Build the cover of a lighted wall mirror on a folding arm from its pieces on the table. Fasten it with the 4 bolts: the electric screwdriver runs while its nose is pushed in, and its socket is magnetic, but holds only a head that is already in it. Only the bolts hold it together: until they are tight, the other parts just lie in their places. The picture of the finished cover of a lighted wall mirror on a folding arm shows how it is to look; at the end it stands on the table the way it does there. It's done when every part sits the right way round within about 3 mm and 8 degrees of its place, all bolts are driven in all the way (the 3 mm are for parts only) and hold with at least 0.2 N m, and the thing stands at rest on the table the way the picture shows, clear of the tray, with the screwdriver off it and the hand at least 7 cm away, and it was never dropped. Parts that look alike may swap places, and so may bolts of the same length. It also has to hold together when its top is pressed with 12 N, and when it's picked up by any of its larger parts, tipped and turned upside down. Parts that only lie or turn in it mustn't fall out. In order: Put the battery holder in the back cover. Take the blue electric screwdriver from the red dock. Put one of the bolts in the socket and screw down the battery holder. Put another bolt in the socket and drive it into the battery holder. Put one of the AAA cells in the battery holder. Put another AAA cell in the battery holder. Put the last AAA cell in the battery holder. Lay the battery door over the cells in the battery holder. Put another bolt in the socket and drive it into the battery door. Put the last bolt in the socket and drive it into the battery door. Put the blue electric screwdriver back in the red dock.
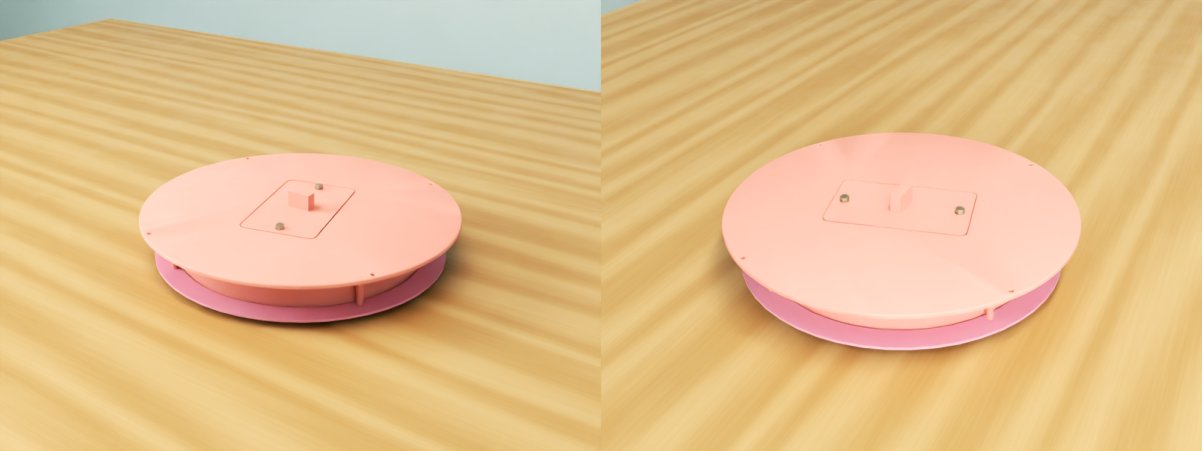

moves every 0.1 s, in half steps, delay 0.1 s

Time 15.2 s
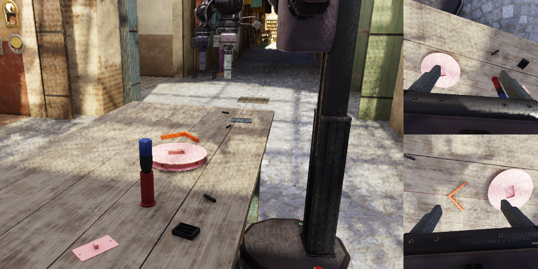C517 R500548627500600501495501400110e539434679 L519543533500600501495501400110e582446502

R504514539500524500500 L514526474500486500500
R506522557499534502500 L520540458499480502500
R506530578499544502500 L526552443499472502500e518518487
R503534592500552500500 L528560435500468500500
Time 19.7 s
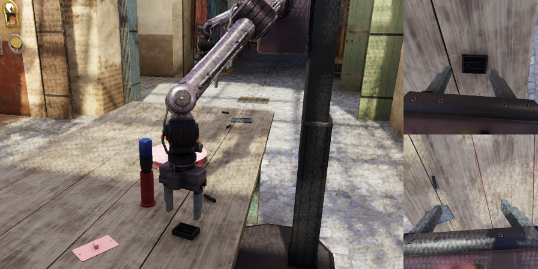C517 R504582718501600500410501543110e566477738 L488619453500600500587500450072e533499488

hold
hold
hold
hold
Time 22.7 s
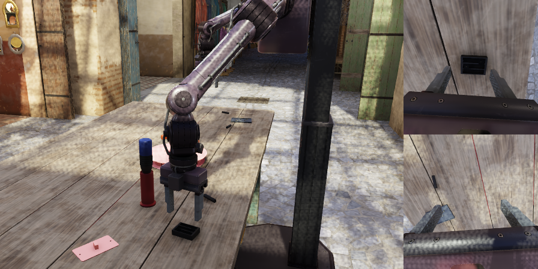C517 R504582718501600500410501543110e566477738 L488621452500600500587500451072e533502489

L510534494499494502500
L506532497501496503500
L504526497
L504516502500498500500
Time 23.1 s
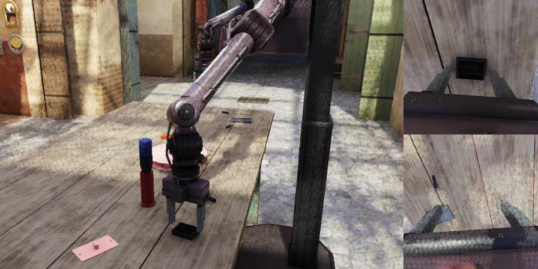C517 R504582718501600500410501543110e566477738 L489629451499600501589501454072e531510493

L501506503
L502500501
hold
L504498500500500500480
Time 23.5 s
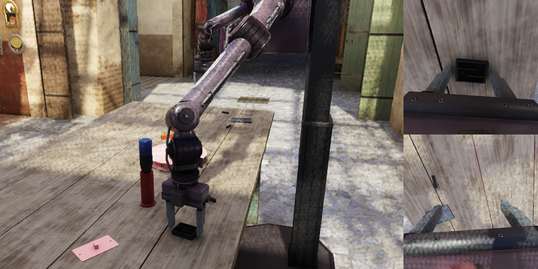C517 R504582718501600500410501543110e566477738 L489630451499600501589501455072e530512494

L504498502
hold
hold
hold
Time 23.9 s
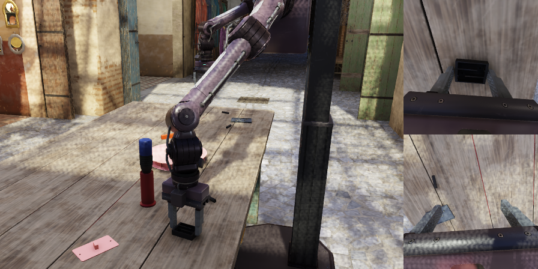C517 R504582718501600500410501543110e566477738 L489630451499600501589501455058e530512494

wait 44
L504494502
L504492502
L503486504500502500500
L504480509500506500500
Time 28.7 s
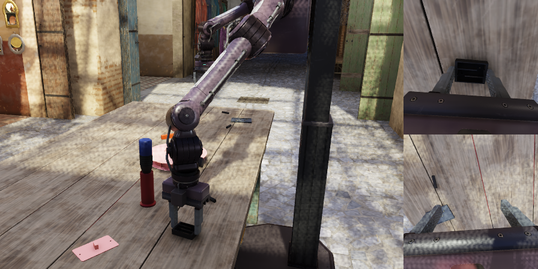C517 R504582718501600500410501543110e566477738 L489629451500600501589501454058e531511493

L508470523500512500500
L512460541499520502500
L517452561499532502500
L520448581500540500500
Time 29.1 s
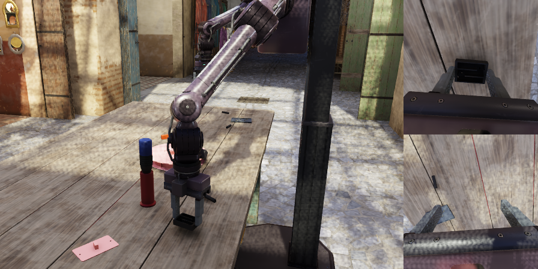C517 R504582718501600500409501543110e566477738 L491622457499600500583501444058e535494487

L522446591503544499500
L522446594503546499500
L520454599501550498500
L516464602500552500500
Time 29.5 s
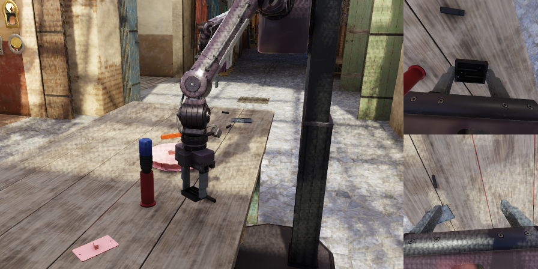C517 R504582718501600500410501543110e566477738 L495611477500600500559500419058e534475487

L506474603502554501500
L497484603502556501500
L490494604501556498500
L483500604501558498500
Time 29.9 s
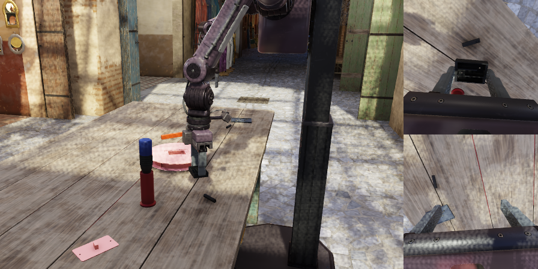C517 R504582718501600500410501543110e566477738 L496606499499600500521501402058e533473487

L476504605500558500500
L473508606500556500500
L471510605500556500500
L470510602500558500500
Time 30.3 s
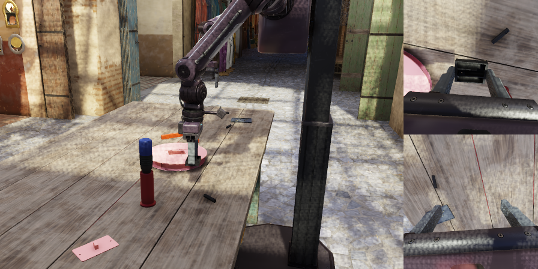C517 R504582718501600500410501543110e566477738 L491608523500600501477501403058e534492487

L470508602500558500500e483614532
L472506603500558500500
L471504605499558502500
L474502604500558500500
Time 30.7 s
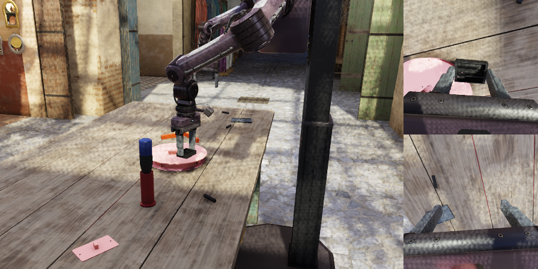C517 R504582718501600500410501543110e566477738 L484610546501600501437501423058e529515496

L473502606500558500500e439558567
L471504605500556500500e425532569
L472504591499550502500e427516565
L477506576500542500500e438506557
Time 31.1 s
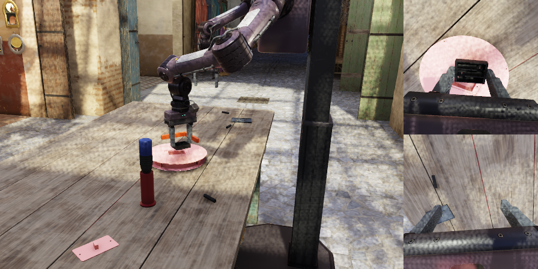C517 R504583718501600500410501543110e566477738 L478611569501600500410501457058e515524510

L484504555502532501500e451498544
L490502536502520501500
L496500516500510500500
hold
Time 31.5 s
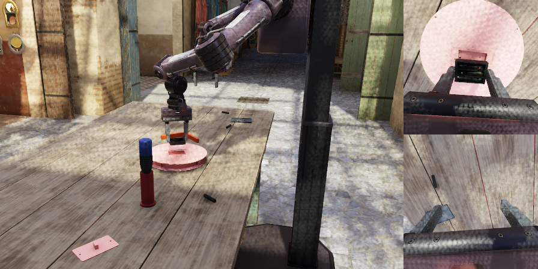C517 R504583718501600500410501543110e567478738 L475612580501600500403501477058e508524517

hold
hold
hold
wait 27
L501502498
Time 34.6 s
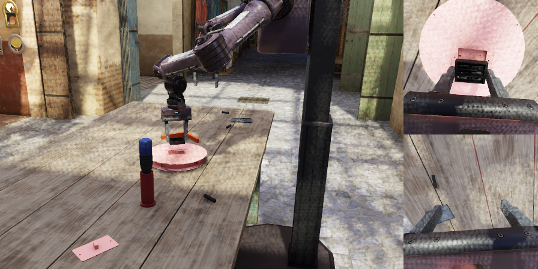C517 R504583718501600500410501543110e566478738 L475612580501600500403501477058e508524517

L501512494496502495500e485494515
L503522490491502491500e475492525
L499526488492502489500e472492531
L501526489492500489500
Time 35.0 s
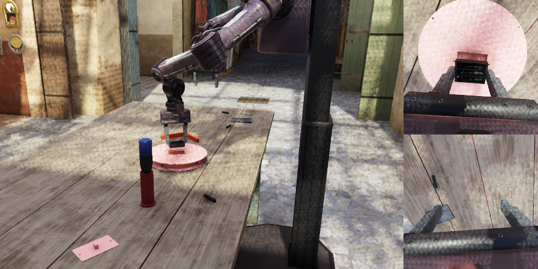C517 R504583718501600500410501543110e566477738 L475616578507600495402505479058e504522521

L501518494e484500521
L502514496498500499500
L501510498
L504508500
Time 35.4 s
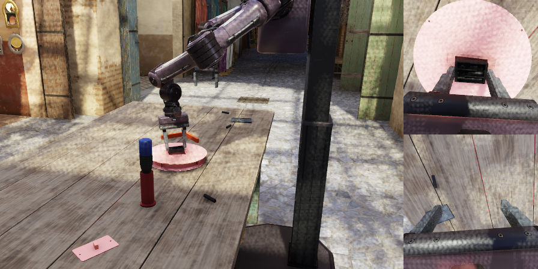C517 R504583718501600500410501543110e567478738 L474620578509599493403507478058e503523524

L499506502
L495504502
L497502501503500506500
L500506500508500511500
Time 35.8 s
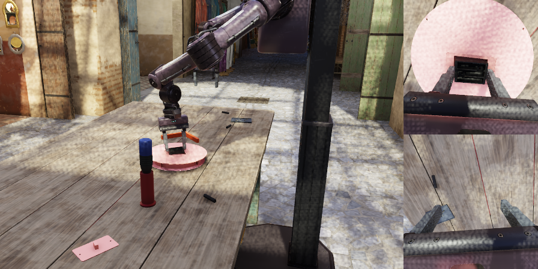C517 R504583718501600500410501543110e566477738 L474621578507600494403506478058e503523523

L502508501510500512500
L500510500509500509500
L501512498506500506500e515508490
L502512496
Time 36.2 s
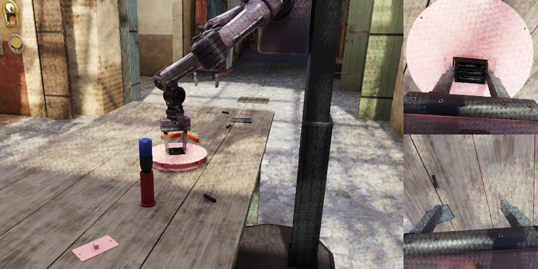C517 R504582718501600500410501543110e566477738 L474622578501600501402501479058e507523518

L502510496
hold
hold
hold
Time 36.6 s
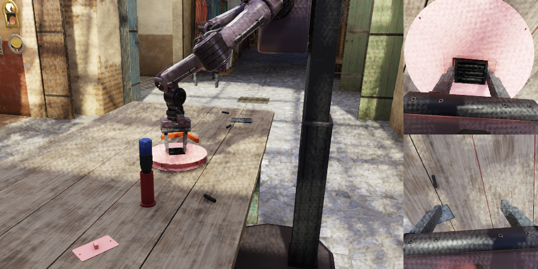C517 R504583718501600500410501543110e566477738 L474622578501600501402501479058e507523518

hold
L502504496
L502498496
L502488496
L503474499
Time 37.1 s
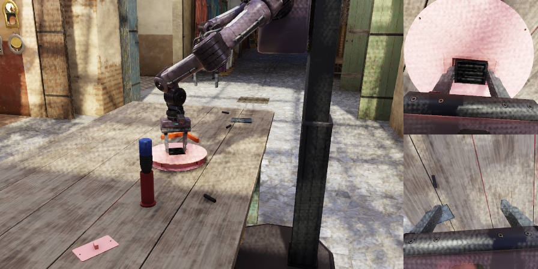C517 R504583718501600500410501543110e566478738 L474622578500600500402500478058e507523517

L502470501
L501478498
L501488498
L501494498
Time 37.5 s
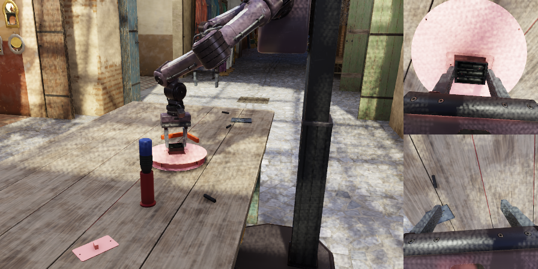C517 R504582718501600500410501543110e566477738 L474617578500600500402500478058e507521516

hold
hold
hold
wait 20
L503502499493502496500
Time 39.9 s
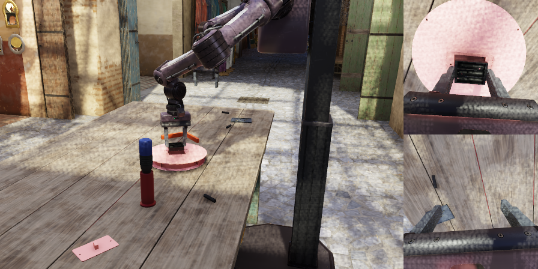C517 R504583718501600500410501543110e566477738 L474617578500600500402500478058e507521516

L506510501474502481500e451508578
L506512501461502475500e430502614
L500508500472502485500
L499508497e479494534
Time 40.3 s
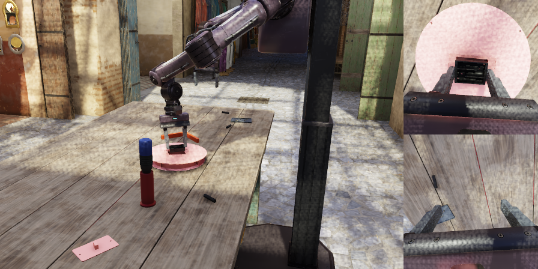C517 R504583718501600500410501543110e566478738 L474619578512598481403508479058e497522533

L505510496
L502508496e493492510
L498504499
L494500503502500501500
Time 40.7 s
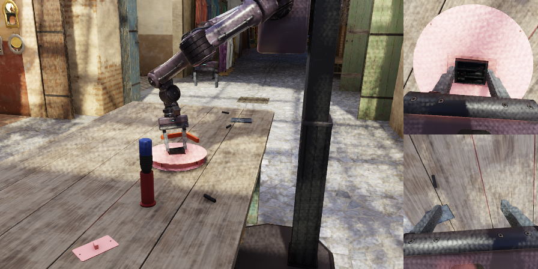C517 R504582718501600500410501543110e567477738 L474621578512597479403508479058e496520534

L496504503505500507500e499494493
L500506500508500511500
L504506497510500512500
L504506497509500509500
